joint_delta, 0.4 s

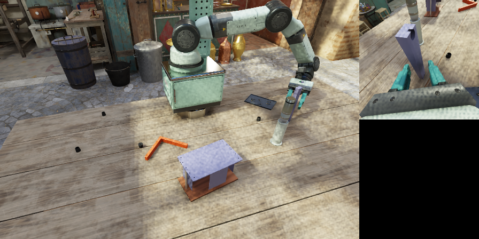R joints -73 74 9 67 -49 86 -27, 242 414 92, 53 -62 -57, -76 -65 0, 46. Camera 873 -291 618, -77 20 -60, 27 96 -3

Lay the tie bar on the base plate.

R470442485656392380508500
